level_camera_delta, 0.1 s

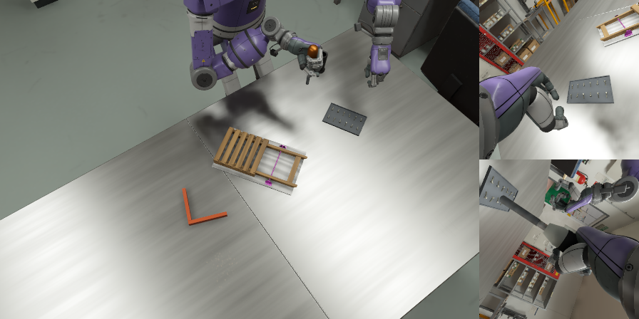R 220 856 738, 14 11 -98, 99 -1 14, 0, tips 35 61 104, 20 36 70, 6 35 69, -9 32 64. L 438 970 804, -1 100 0, -4 0 100, 7, tips 18 -31 105, 18 -63 106, 7 -43 72, -10 -40 63. Base. Camera 1100, -3 89 45, 100 3 0

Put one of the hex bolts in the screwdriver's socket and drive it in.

R494500450504488490500t499503498i501511488m500511489r499511486 L487511484499533502494t500495499i500504499m500500497r500500497
